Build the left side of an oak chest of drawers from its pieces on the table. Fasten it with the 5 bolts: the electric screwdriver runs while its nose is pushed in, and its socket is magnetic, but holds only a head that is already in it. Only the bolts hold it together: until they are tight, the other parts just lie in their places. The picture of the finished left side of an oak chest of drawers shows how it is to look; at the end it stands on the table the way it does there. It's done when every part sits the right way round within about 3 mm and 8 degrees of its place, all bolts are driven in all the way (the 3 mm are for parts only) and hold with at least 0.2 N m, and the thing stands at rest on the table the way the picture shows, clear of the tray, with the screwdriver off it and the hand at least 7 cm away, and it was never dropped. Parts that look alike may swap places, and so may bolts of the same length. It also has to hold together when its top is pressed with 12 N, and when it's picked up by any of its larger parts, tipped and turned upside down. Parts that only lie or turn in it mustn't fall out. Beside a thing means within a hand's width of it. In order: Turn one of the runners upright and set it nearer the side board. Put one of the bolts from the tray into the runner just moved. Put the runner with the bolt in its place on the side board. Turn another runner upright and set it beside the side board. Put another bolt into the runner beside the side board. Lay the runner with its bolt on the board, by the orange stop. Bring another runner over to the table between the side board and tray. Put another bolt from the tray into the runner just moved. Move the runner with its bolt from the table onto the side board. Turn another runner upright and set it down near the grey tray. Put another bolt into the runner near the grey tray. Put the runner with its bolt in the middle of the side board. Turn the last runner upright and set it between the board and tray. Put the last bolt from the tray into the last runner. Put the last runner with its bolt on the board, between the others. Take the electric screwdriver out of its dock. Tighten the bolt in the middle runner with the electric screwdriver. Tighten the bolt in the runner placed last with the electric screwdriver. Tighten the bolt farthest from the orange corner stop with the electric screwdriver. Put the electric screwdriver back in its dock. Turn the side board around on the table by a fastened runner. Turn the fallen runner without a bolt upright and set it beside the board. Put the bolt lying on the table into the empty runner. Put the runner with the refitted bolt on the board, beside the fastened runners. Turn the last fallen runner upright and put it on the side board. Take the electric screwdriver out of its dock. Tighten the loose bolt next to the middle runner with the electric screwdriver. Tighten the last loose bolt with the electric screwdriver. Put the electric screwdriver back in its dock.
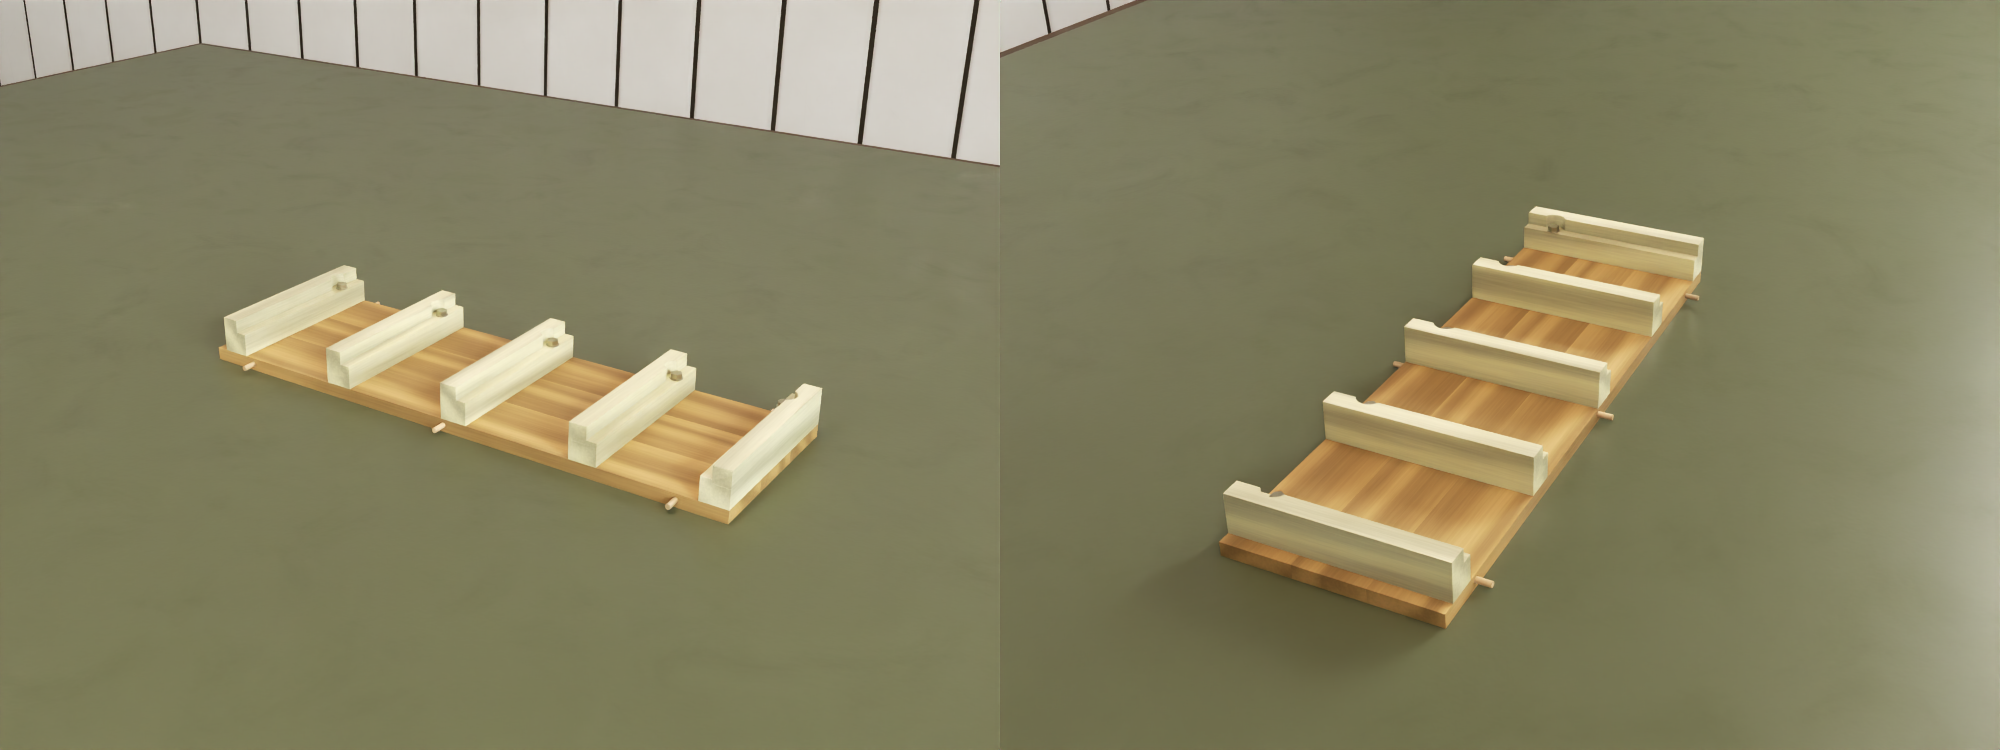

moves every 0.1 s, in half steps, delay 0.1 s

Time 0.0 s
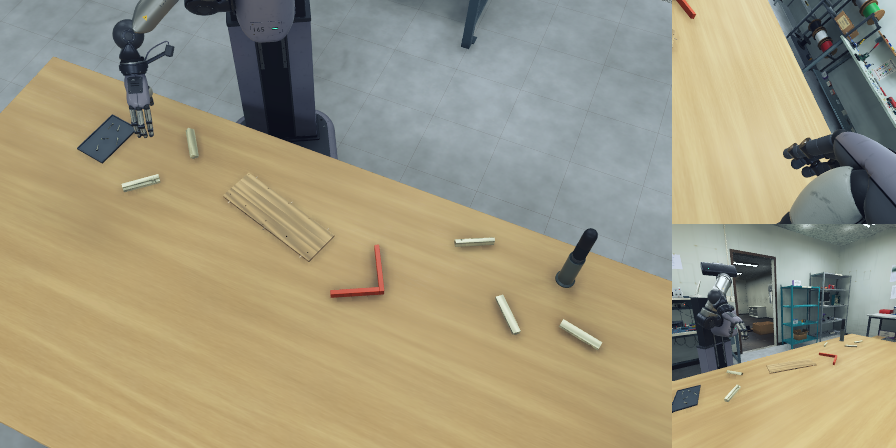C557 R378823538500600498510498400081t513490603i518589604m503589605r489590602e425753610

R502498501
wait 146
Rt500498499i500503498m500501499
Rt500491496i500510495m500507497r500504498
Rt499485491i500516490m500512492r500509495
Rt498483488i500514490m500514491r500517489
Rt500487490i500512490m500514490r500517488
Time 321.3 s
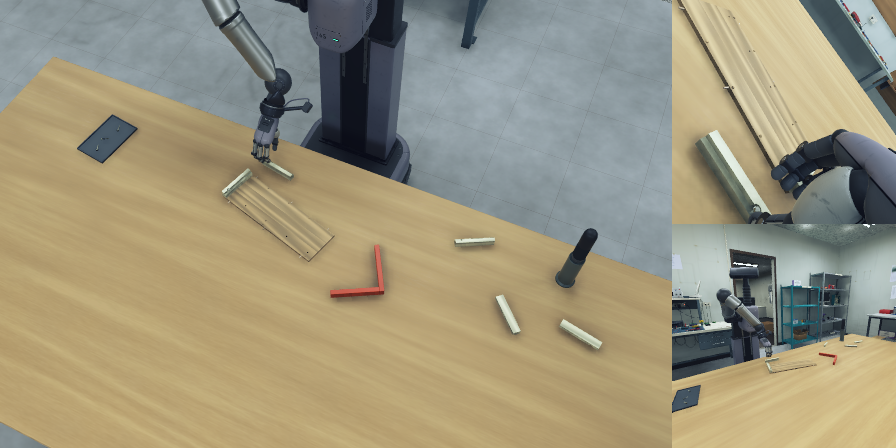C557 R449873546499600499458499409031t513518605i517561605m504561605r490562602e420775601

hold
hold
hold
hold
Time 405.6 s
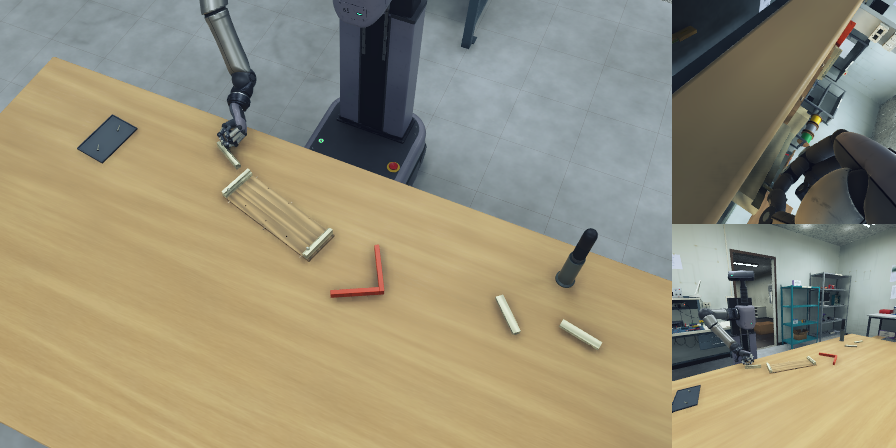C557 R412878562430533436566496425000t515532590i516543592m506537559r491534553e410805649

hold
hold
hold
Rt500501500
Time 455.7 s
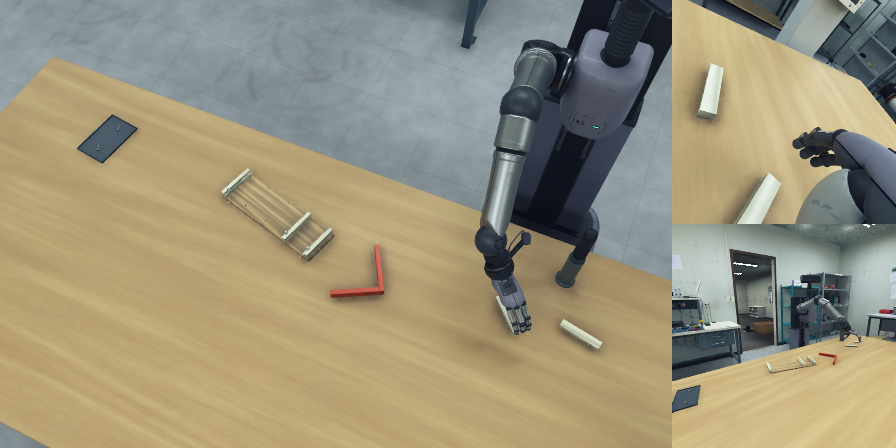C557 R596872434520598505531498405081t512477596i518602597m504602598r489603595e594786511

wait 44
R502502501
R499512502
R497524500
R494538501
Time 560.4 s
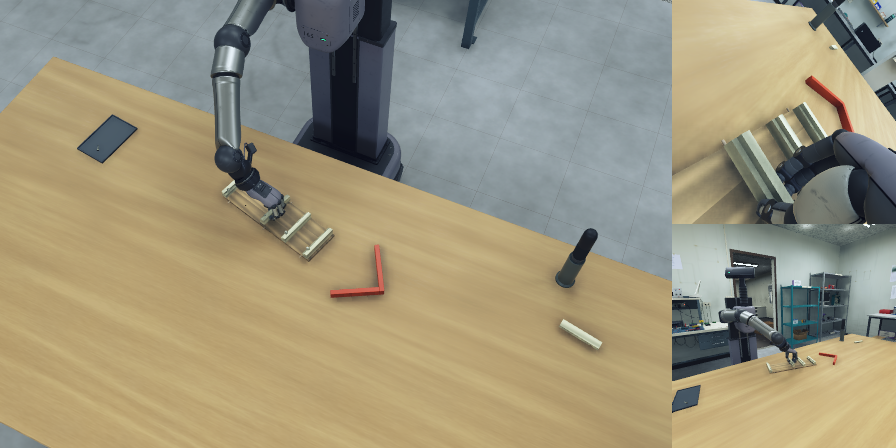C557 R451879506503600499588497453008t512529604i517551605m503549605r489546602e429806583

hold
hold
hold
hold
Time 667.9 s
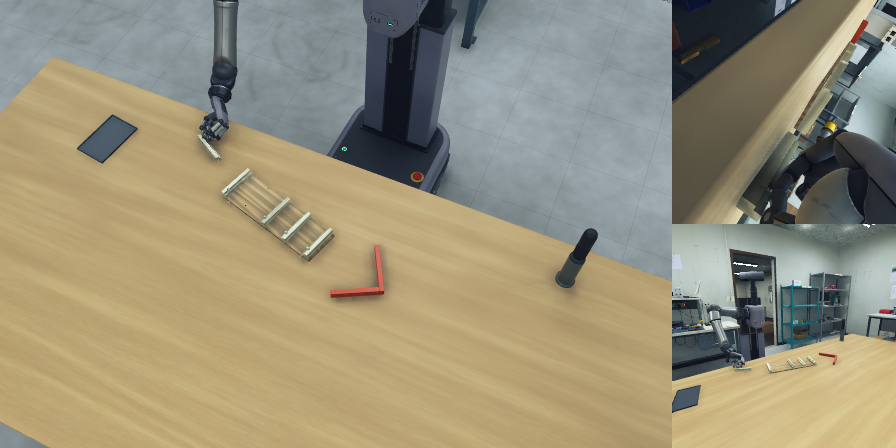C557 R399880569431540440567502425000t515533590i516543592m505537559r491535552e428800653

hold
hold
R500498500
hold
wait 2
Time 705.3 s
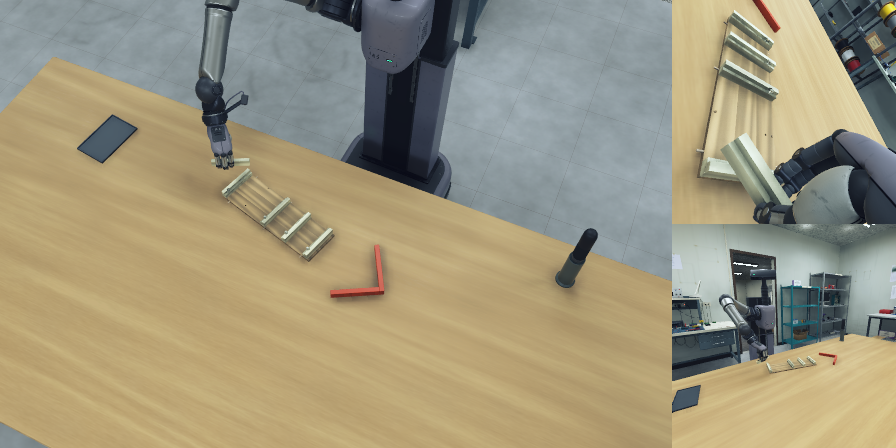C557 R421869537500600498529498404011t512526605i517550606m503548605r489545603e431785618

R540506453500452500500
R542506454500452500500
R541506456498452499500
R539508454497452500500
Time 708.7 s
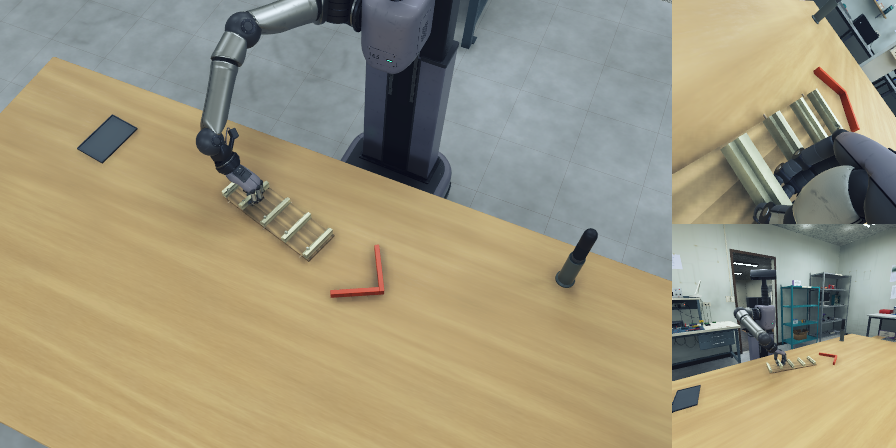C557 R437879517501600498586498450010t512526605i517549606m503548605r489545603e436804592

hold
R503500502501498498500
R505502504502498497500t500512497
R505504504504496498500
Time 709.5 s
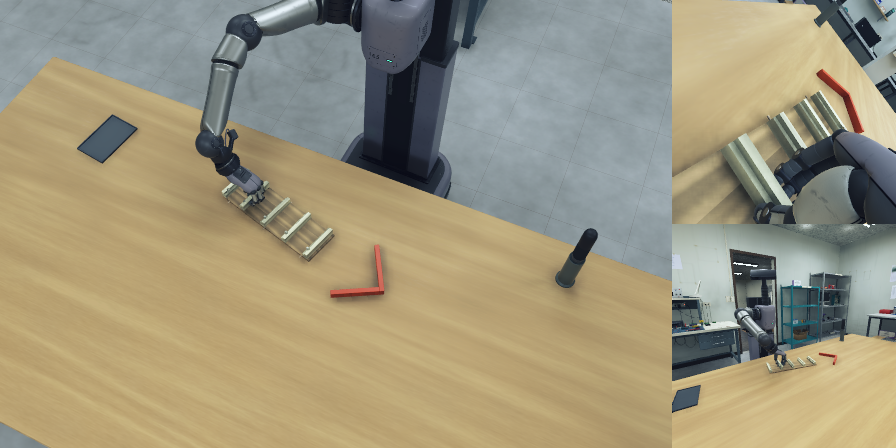C557 R437880517502600500587498451011t512525605i517549606m503548605r489545603e436805591

R500506503
R502504501
R504502501
R507500498
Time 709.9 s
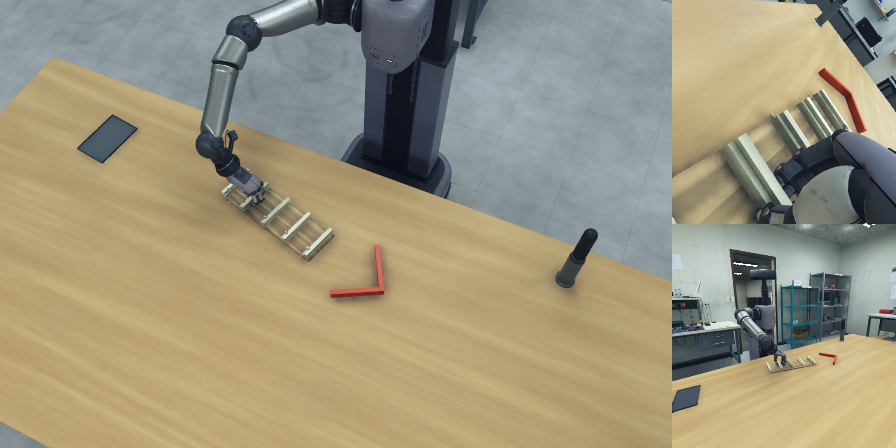C557 R437881518502600500587498451011t512525605i517549606m503548605r489545603e436806591

hold
R504500498
R502500501
hold
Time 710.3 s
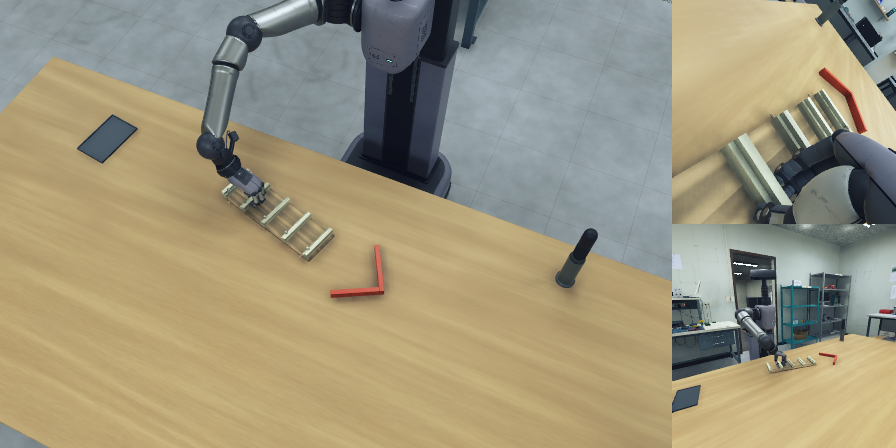C557 R438881517502600500587498451011t512525605i517549606m503548605r489545602e437806591

R499500502
R498500503
Rm501497498
hold
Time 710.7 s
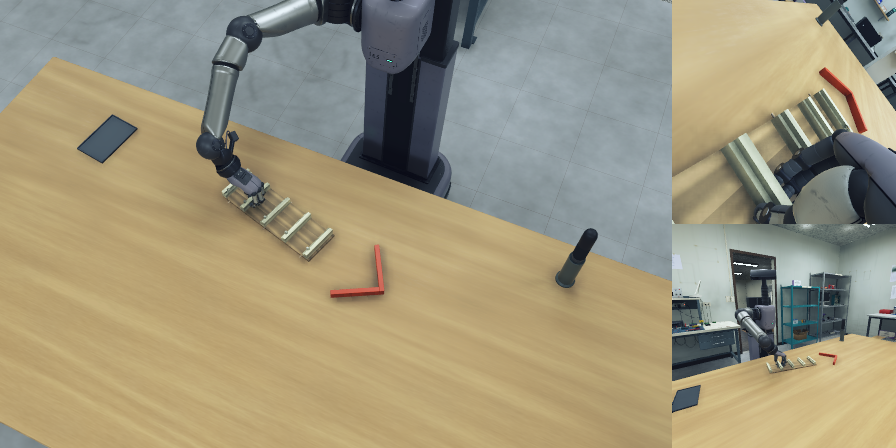C557 R437882518502600500587498451010t512526605i517549606m503548605r489545602e436806591

R500500503t502511497i500492498m500498500
Rm500498500
R502500501
Rt501510497r500498499
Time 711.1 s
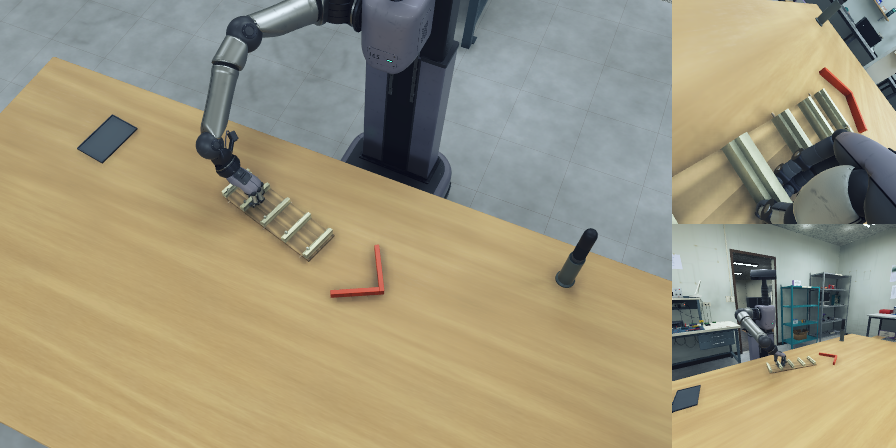C557 R437882518502600500587498451007t513528604i517549606m503547605r489545602e436806591

hold
hold
hold
hold
hold
hold
hold
Rt500510497
hold
hold
Ri500491497
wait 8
Rt500507498i499494498
Rt500502500i500498500m500499500r500499500
Rt500499500i500501500m500501500r500501500
Rt500498500i500502500m500503500r500503500
Rt500497500i500503500m500504500r500504500
Rt500496500i500505500m500505500r500506500
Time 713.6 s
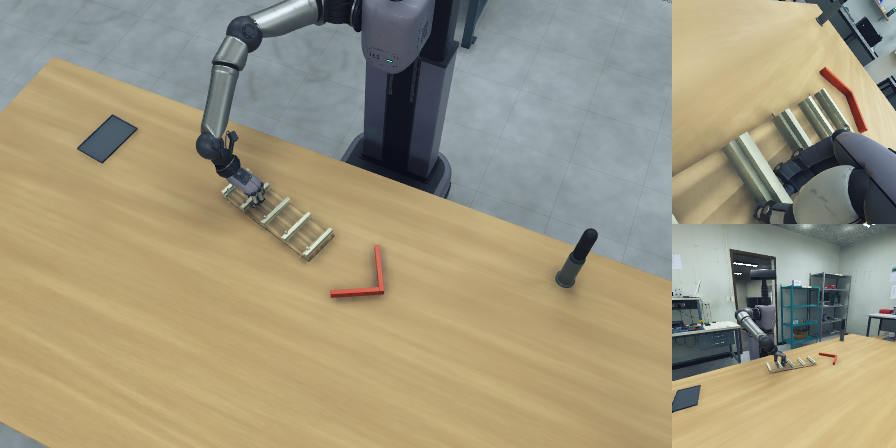C557 R437882518502600500587498451012t512526605i518551606m504550605r489547602e436806591

Rt500492500i500512499m500510500r500509500
Rt500494500i500512498r501508500
Ri500511498r500509500
Ri500502500r500506500
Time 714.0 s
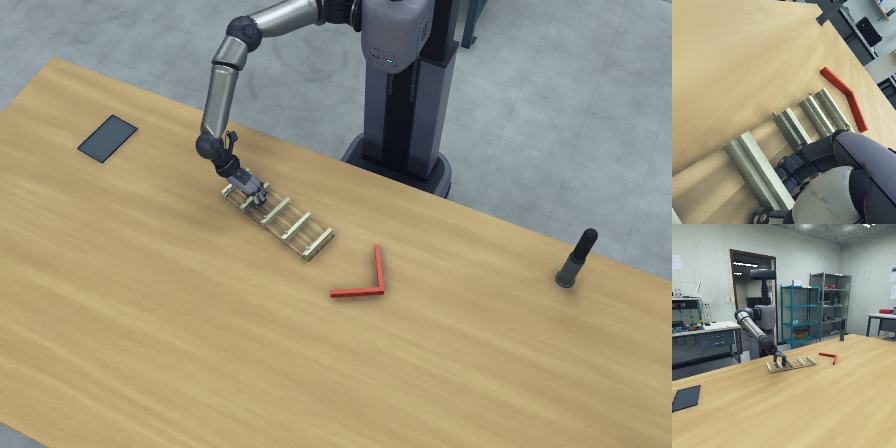C557 R437882518502600500587498451029t512519605i518563604m504559605r490557602e436806591

Ri500498501
R502494501i500496501
R502488501
R502478501
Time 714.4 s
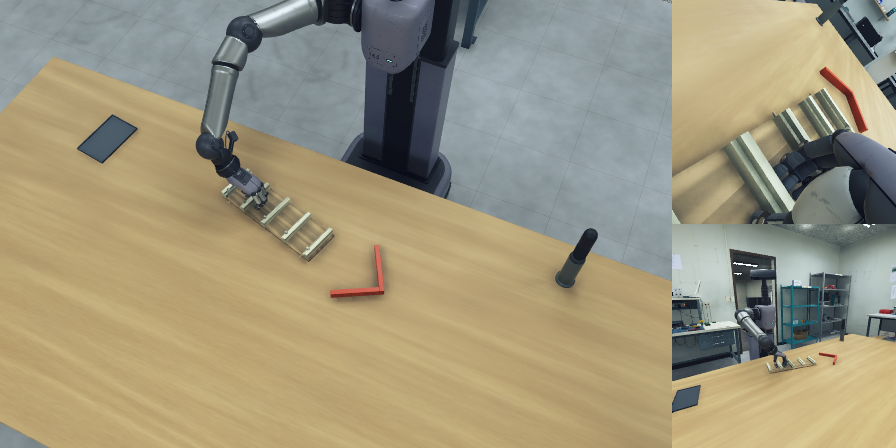C557 R437882518502600500587498451029t512519605i518561605m504560605r489561602e436806591

R504468501
R503462500
R502460501
R502472501
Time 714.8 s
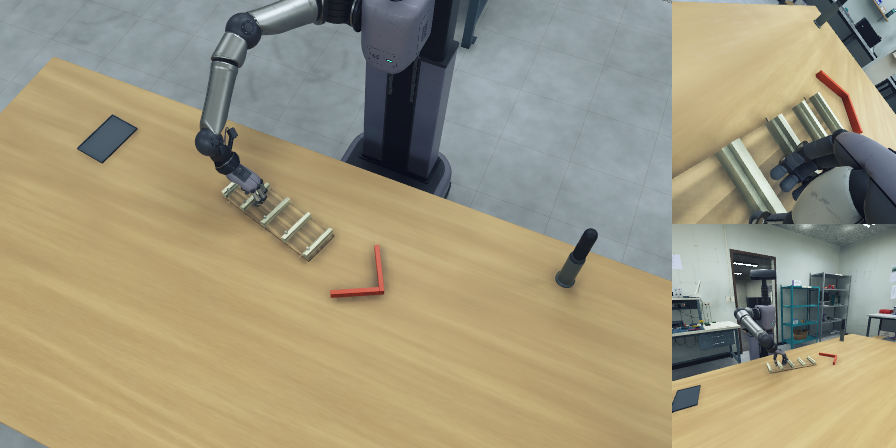C557 R437877518502600500587498451029t512519605i518560605m504560605r489561602e436803592

R502482501
hold
hold
hold
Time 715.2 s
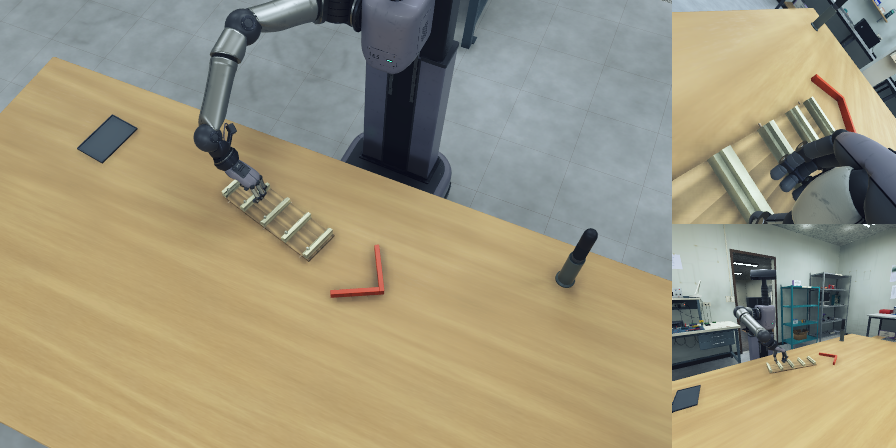C557 R437874518502600500587498451029t512519605i518560605m504560605r489561602e436801593

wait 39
Rt500497500i500504501m500502500
Rt500488501i500514501m500509501r500505501
Rt500478500i500520500m500520501r500515502
Rt501475499i500523498m500523501r500521501
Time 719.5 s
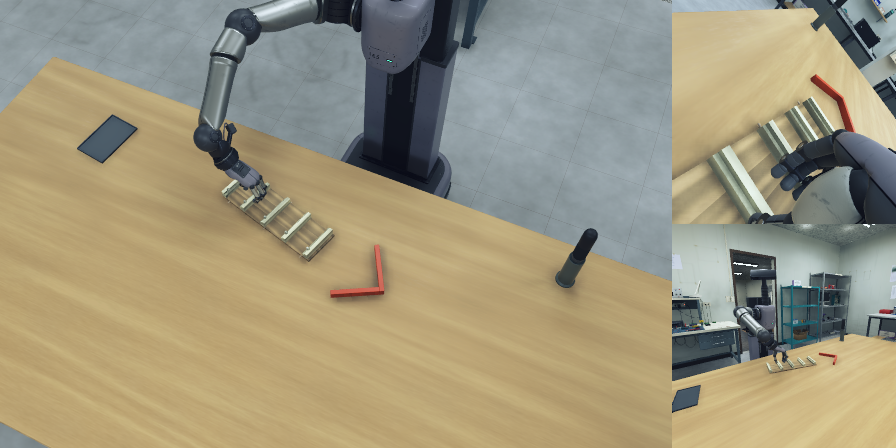C557 R437874518502600500587498451050t512508606i518573607m503569606r489566604e436801593

Rt501482498i500516498m500521499r500523499
Rt500490498r500516498
hold
hold
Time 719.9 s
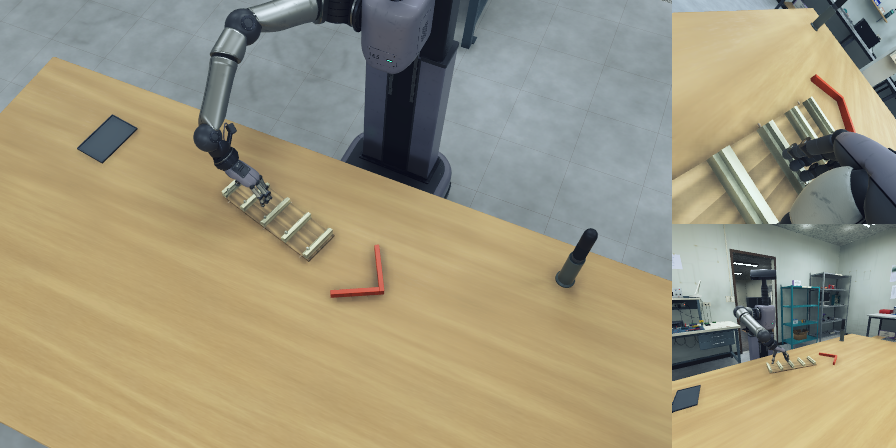C557 R437874518502600500587498451081t513490603i518589604m503589606r489589603e436801593

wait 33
Rt500502501i500498501m500497500r500498500
R512490501496496502500t500510501i500489501m500489500r500489500
R522480501491492506500t500512501i500488501m500488500r500489500
R543468502486486509500t500510501i500493500m500499500r500494500
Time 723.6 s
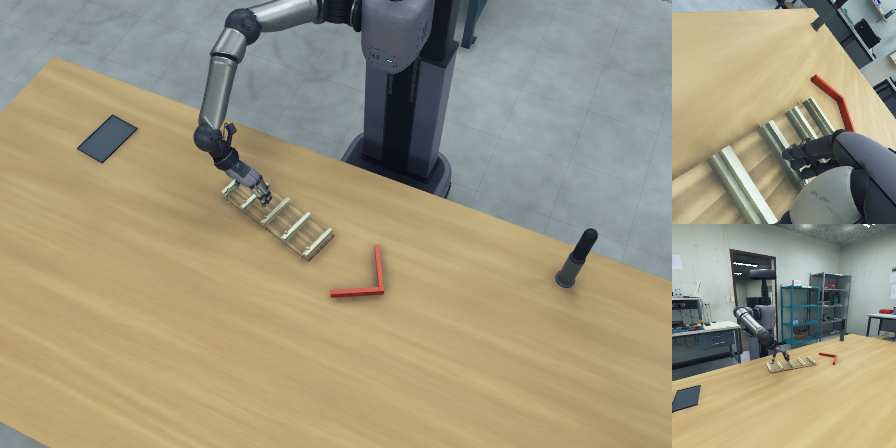C557 R438874518502600499588498452076t513494604i518581606m503583605r489583603e436800593

R565462504482482511500t500511503i499497501m500499500r500497500
R588460506476478512500t501524500i499489501m500495500r500498500
R606462509472474514500t502537493i499479499m500487499r500497500
R621466508468472513500t502533493
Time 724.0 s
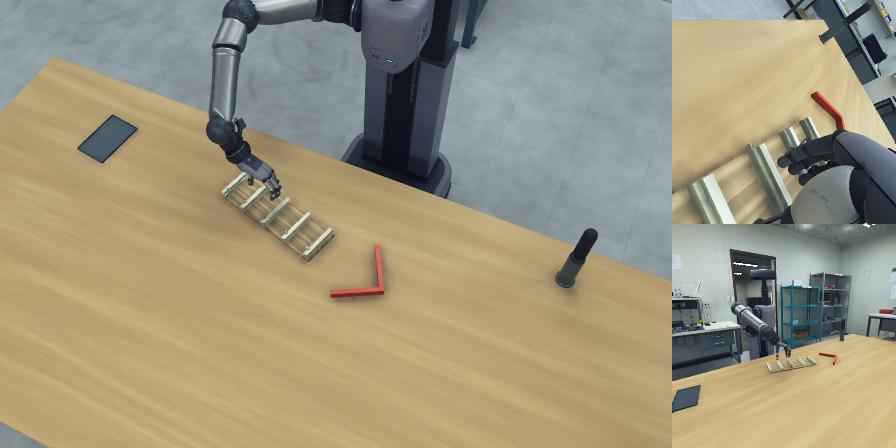C557 R448868518496599488592499462047t513514607i517571607m503578605r489578602e435793598

R632470507468470513500t499489499i501501499m500494500r500491500
R638472503466470512500t499474502i501511500m500500501r500494500
R639472501467470510500t499469502i501516500m500506500r500501500
R639472501466470509500m500506500
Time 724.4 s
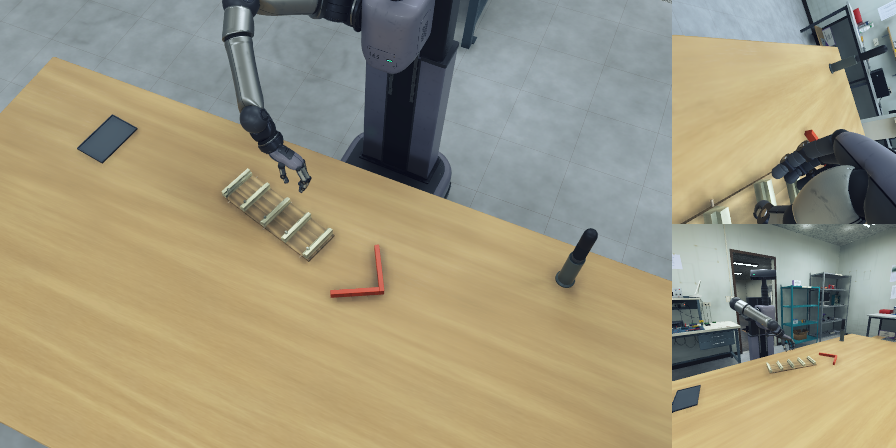C557 R469863518492595469597501477041t513515605i518568606m503570605r489571602e437786599

R639474501467470508500
R638478499466470505500
R637480497466472505500
R637480497466472502500
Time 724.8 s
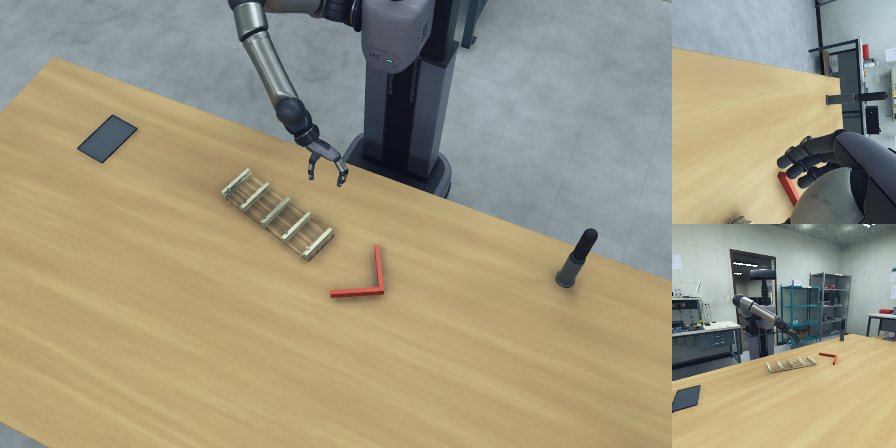C557 R492858517494587451600503493060t513503605i518575605m503576605r489576603e442781595

R638482499464472501500
R640484500464470501500
R639486501466470499500
R636488499464470498500
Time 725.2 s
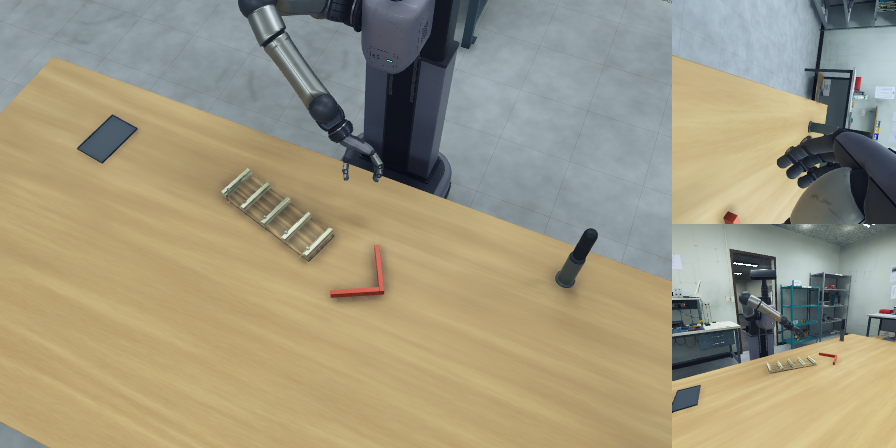C557 R514855516502575434600504508060t513503604i518575605m503576605r489576603e451778586

R631490495465472496500
R620492493466472495500
R610494490469474494500
R596498489475478494500
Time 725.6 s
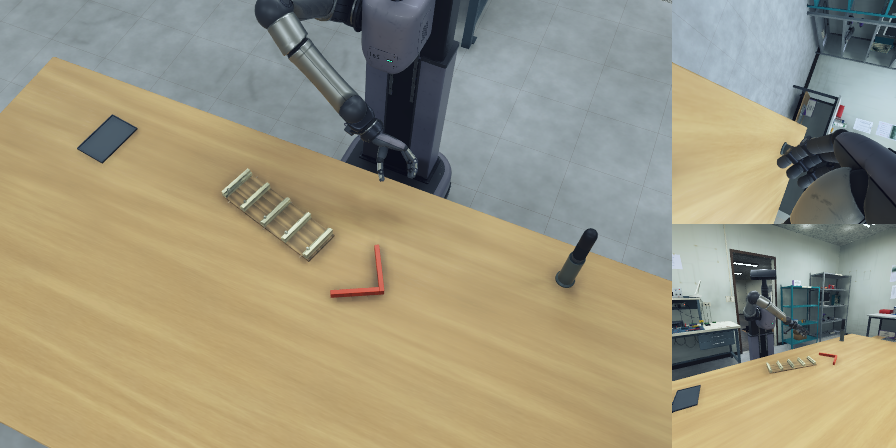C557 R536852514515562423597506523060t513503604i518575605m503576605r489576603e461780578

R581500488476480495500
R562504487479482494500
R546506485482486494500
R527506488488490496500
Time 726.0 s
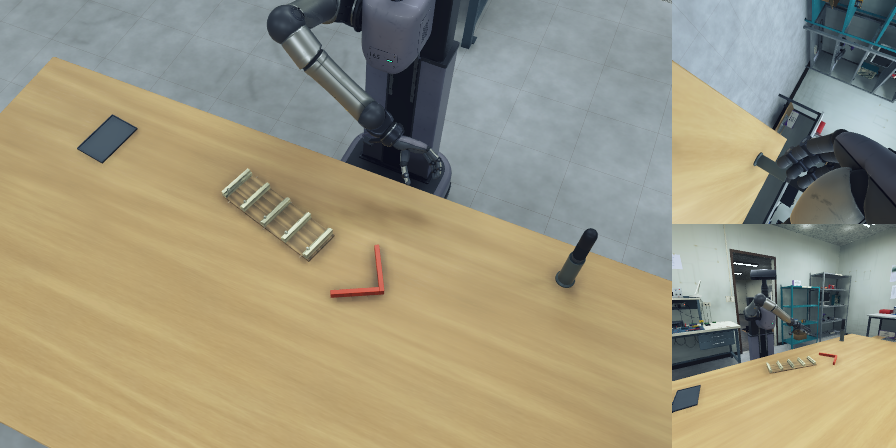C557 R549852512525550418594507533060t513503604i518575605m503576605r489576603e465786572

hold
hold
hold
hold
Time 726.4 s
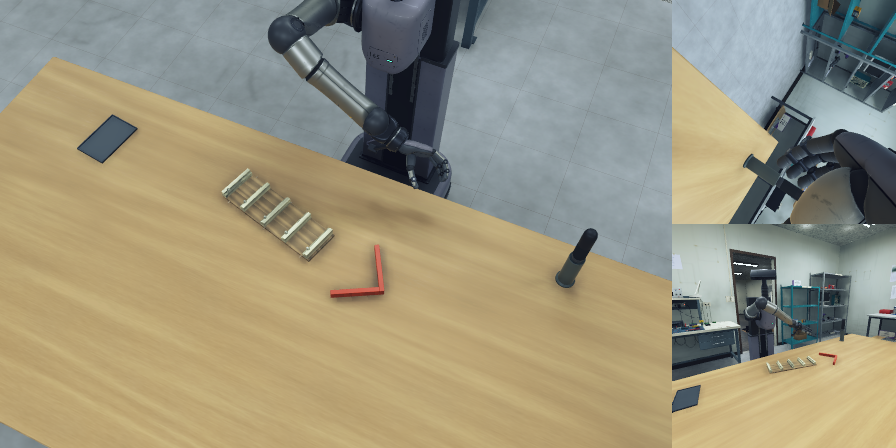C557 R551853511529547416593507536060t513503604i518575605m503576605r489576603e465788571

hold
hold
B500503500
B500511500
B499521500
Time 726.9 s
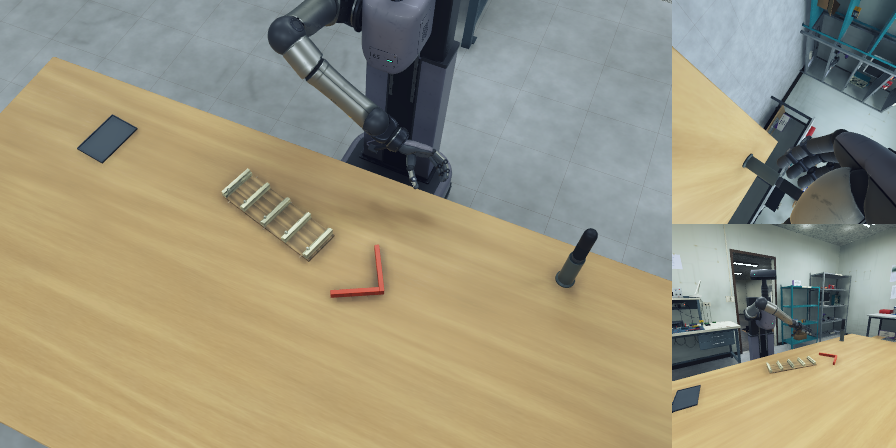C557 R552852510529547416593507536060t513503604i518575605m503576605r489576603e467788570

B499532500
B499542501
B498550501
B498557500
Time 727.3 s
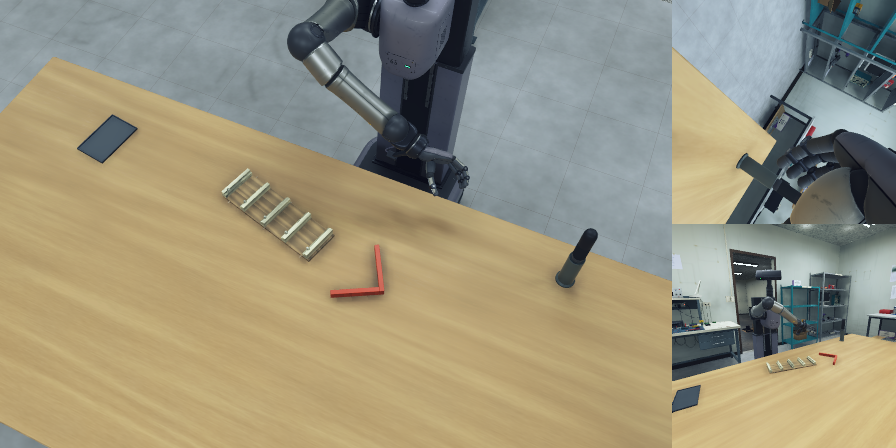C557 R568853503529547417593507536060t513503604i518575605m503576605r489576603e482788563

B498562500
B498565501
R503500500 B498567501
B498567500
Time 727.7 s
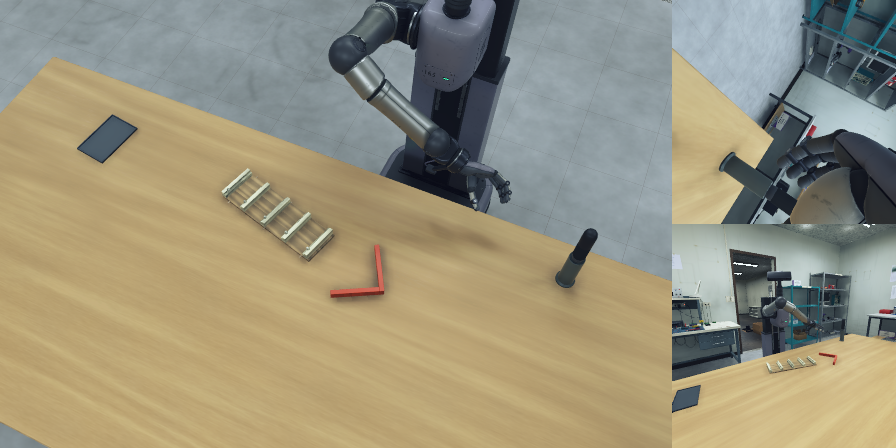C557 R594853491529547417593507536060t513503604i518575605m503576605r489576603e508788551

B498565500
B498561501
B498555501
B498548501
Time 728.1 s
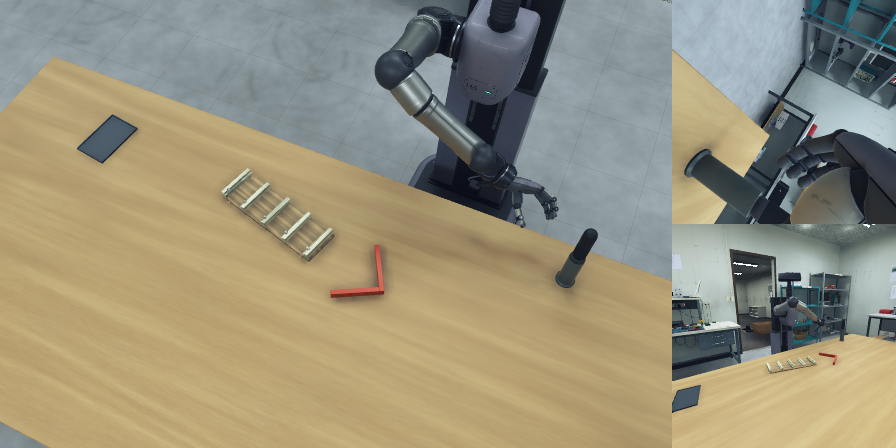C557 R622853479529547417593507536060t513503604i518575605m503576605r489576603e532788540

B499539500
B499530500
B499520500
B500509500
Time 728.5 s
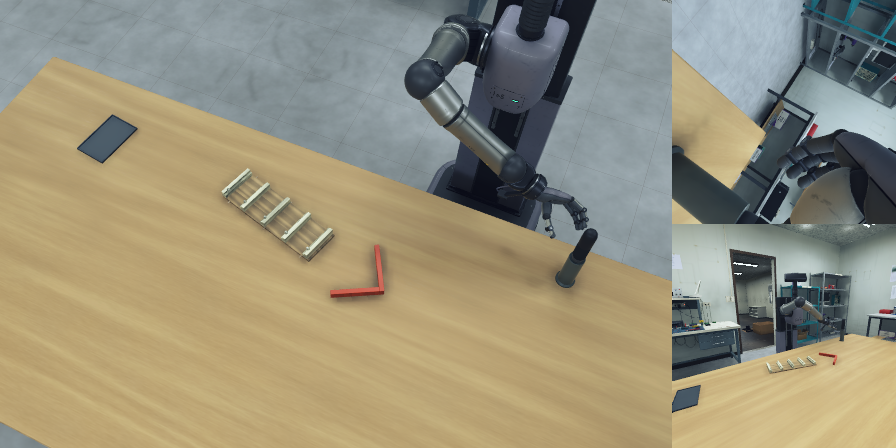C557 R632853474529547417593507536060t513503604i518575605m503576605r489576603e545788534

hold
hold
hold
hold
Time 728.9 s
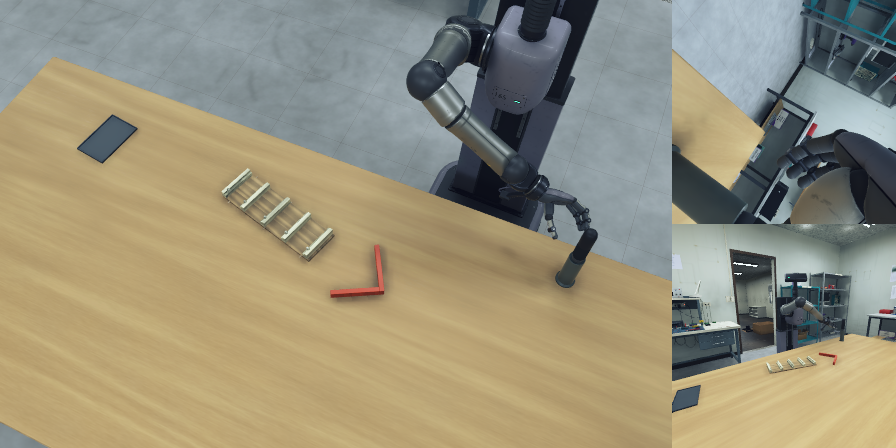C557 R631853474529547417593507536060t513503604i518575605m503576605r489576603e545788534

hold
hold
hold
hold
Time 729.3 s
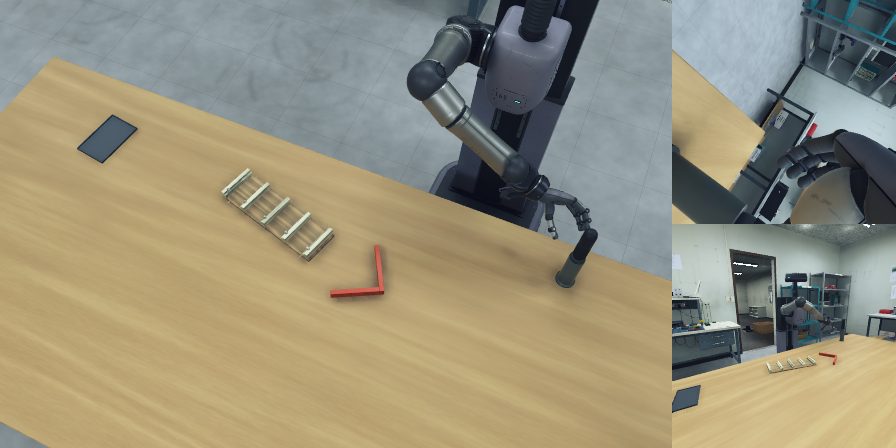C557 R632853474529547417593507536060t513503604i518575605m503576605r489576603e545788534

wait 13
R504502491
R505504476
R511510456
R516514439
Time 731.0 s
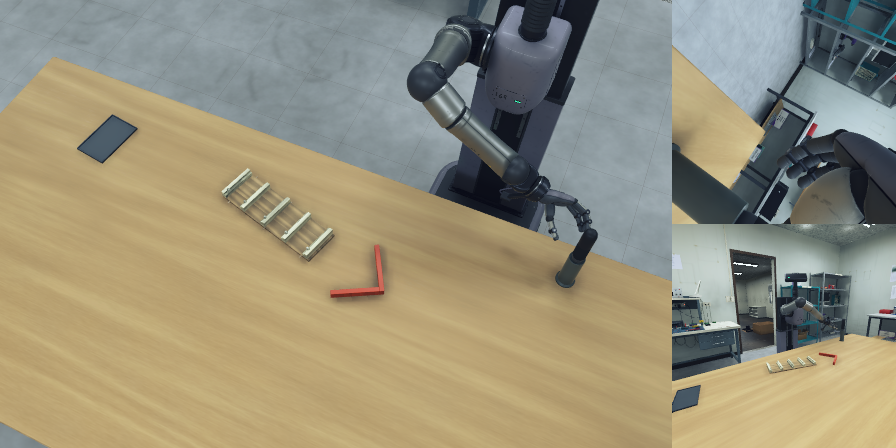C557 R632853472529547417593507536060t513503604i518575605m503576605r489576603e545791533

R521512428
R523508422
R522504427
R519502434
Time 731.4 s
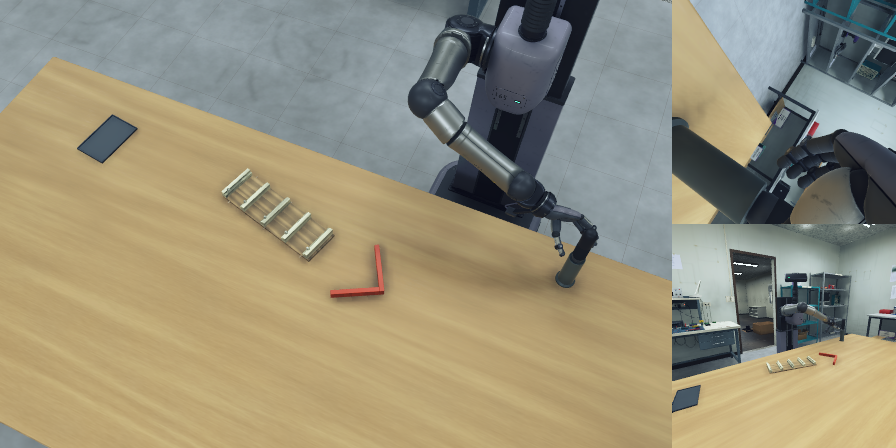C557 R635855461529547417593507537060t513503604i518575605m503576605r489576603e547804529

R517500448
R513500460
R509500474
R505500486
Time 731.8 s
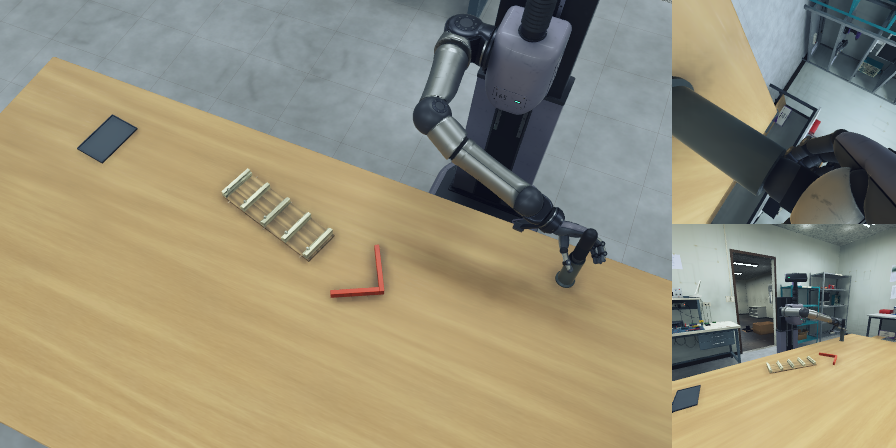C557 R638855452529547417593507536060t513503604i518575605m503576605r489576603e551812527

R504500495500502500500
R503498500
hold
hold
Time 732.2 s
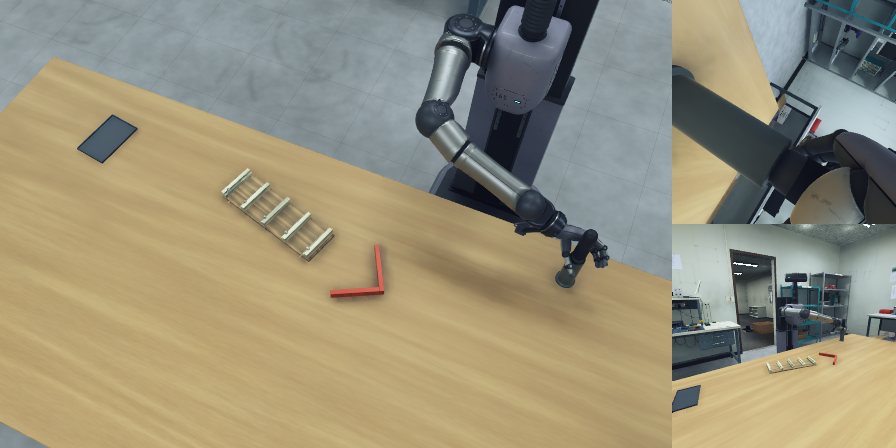C557 R638855451529547417593507536060t513503604i518575605m503576605r489576603e552812526

hold
Ri500501500
Rt500497500i500504500m500502500r500495499
Rt500493500i501509500m501506500r501479493
Rt500489499i502511499m501511500r502462475
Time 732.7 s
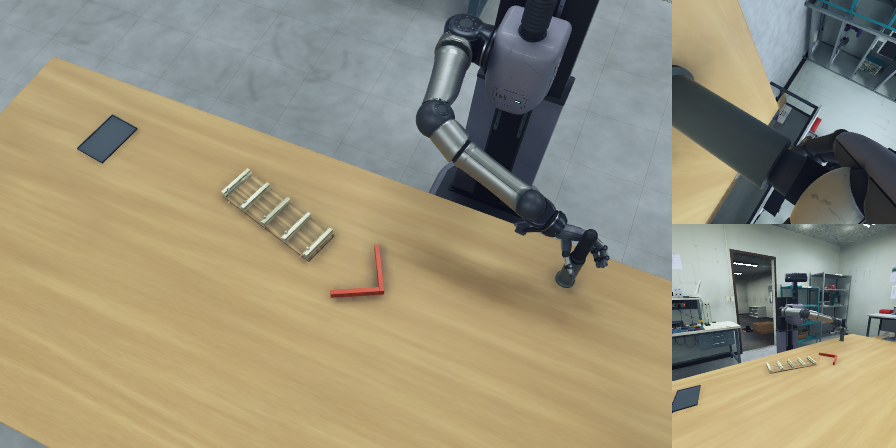C557 R638855451529547417593507536066t513500605i518580605m504578605r489568601e552812526

Rt500490499i502509499m502512500r502464462
Rt500493499i501505499r502480465
hold
Rr500499487
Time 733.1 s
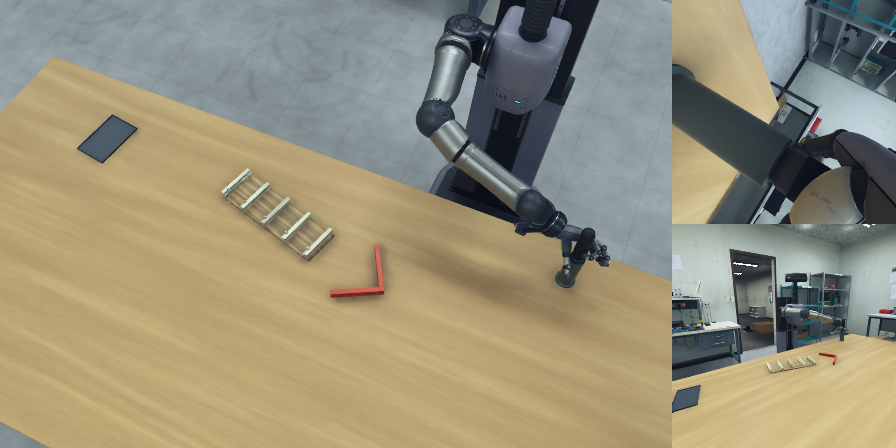C557 R638856450529547416593507536081t513489603i520589604m505589605r491534569e552812526

Rr500499487
Rt500504501i500494501m500496500r500500485
Rt500505501i500492501m500495500r500500486
Ri500493501m500495500r500501487
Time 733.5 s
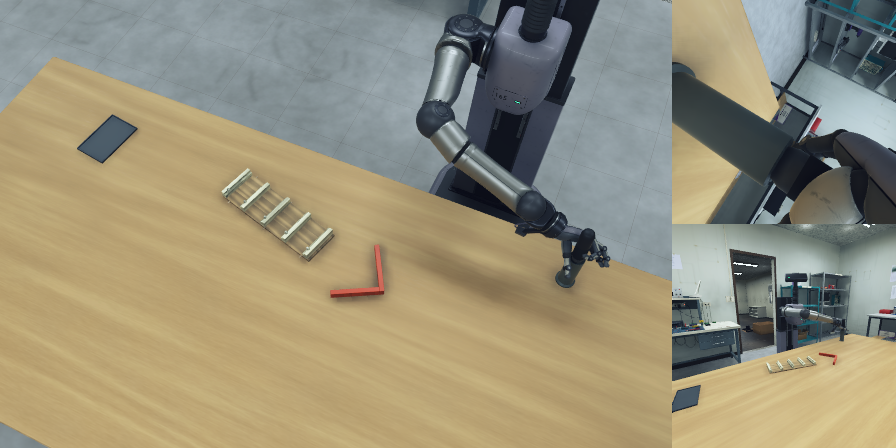C557 R638856450529547416593507536080t513493604i520583605m505586605r491533568e552813526

Rt500507500i500495500m500495500
Ri500495500m500495500
Rt500506500m500495500
Rt500506500i500495500m500495500
Rt500507500i500495500m500495500
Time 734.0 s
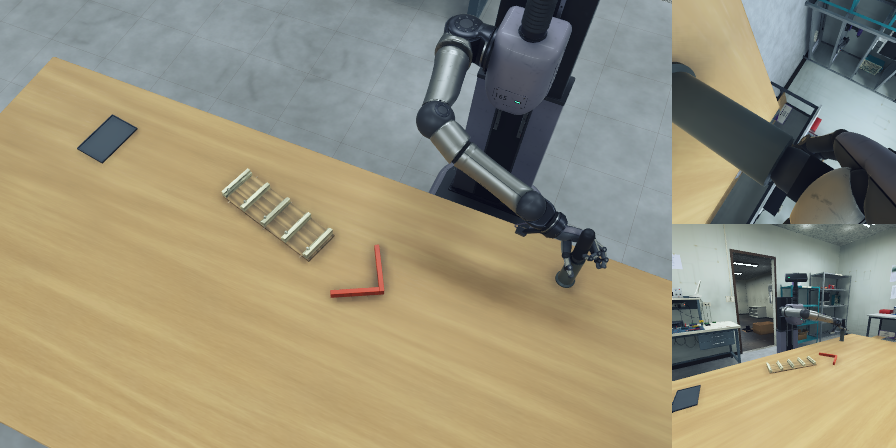C557 R638856450529547416593507536066t513500604i520577605m505580605r491533568e552813526

Rt500506500i500495500m500495500
Rt500506500i500495500m500495500
Rt500505500i500495500m500495500
Rt500505500i500495500m500495500
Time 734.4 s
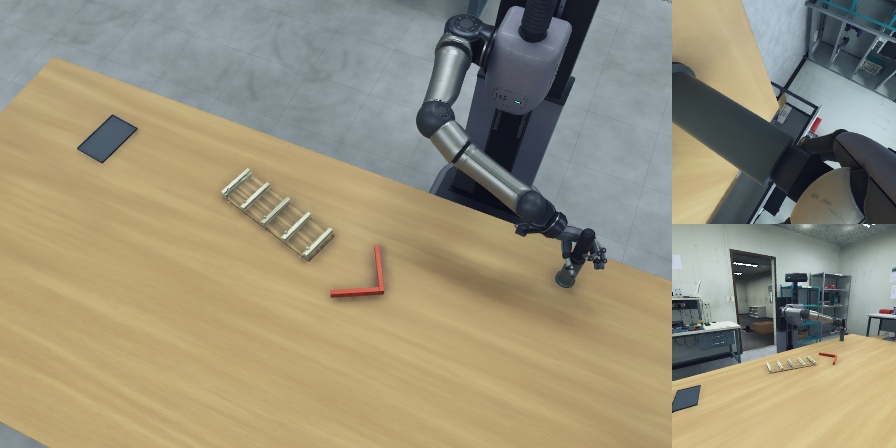C557 R638856450529547416593507536052t513508604i520570605m505574605r491533568e552813526

Rt500505500i500495500m500495500
Rt500504500i500495500m500495500
Rt500504500i500495500m500495500
Rt500504500i500495500m500495500
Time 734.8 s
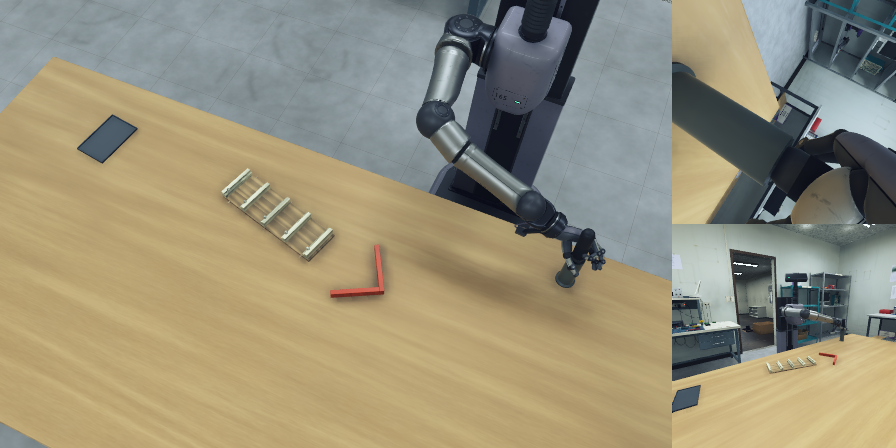C557 R638856450529547416593507536041t513513604i520564605m505568605r491533568e552813526

Rt500504500i500495500m500495500
Rt500504500i500495500m500495500
Rt500504500i500495500m500495500
Rt500504500i500495500m500495500
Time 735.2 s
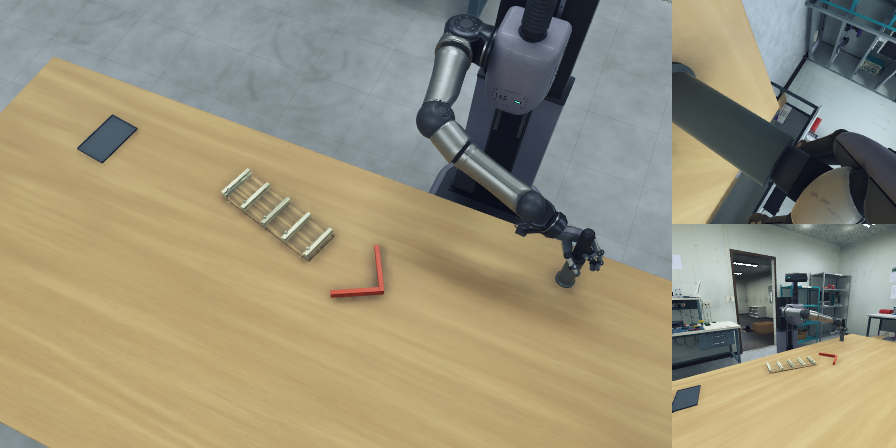C557 R638856450529547416593507536030t513517604i520558605m505561605r491533568e552813526

Rt500504500i500495500m500495500
Rt500504500i500495500m500495500
Rt500504500i500495500m500495500
Rt499504500i500494500m500495500
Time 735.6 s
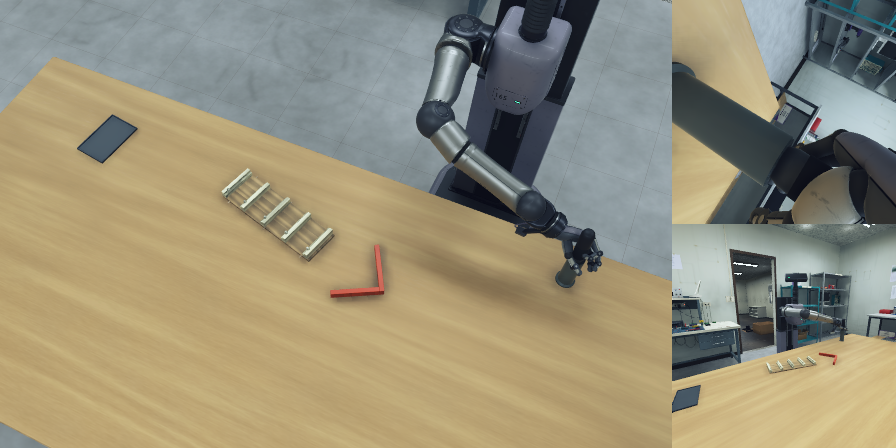C557 R638856450529547416593507536019t513522604i520552606m505555605r491533568e552813526

Rt499504500i500494500m500495500
Rt500504500i500494500m500495500
Rt500504500i500495500m500495500
Rt500505500i500500499m500495500
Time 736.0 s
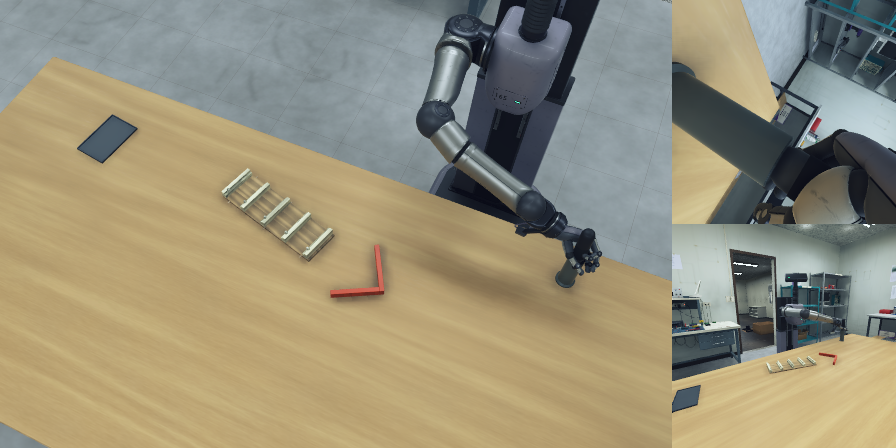C557 R638856450529547416593507536009t513526604i520547606m505549605r491533568e552813526

Rt500505500m500495500
Rt500501500i499498499
Rt501512495i498490497m500494496
Rt503525488i496483494m499489493
